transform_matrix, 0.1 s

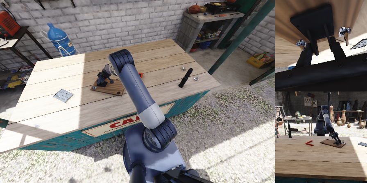R 669 298 809, 33 56 -76, -86 51 1, 43. Base. Camera 10 132 1469, 54 -18 -82, -31 -95 0
matrix: -0.394 -0.858 0.331 0.669 -0.648 0.514 0.561 0.298 -0.651 0.007 -0.759 0.809; gripper: 0.043
base: 0.000 0.000 0.000

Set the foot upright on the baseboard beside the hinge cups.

matrix: -0.393 -0.857 0.332 0.670 -0.648 0.515 0.562 0.298 -0.652 0.006 -0.758 0.806; gripper: 0.033
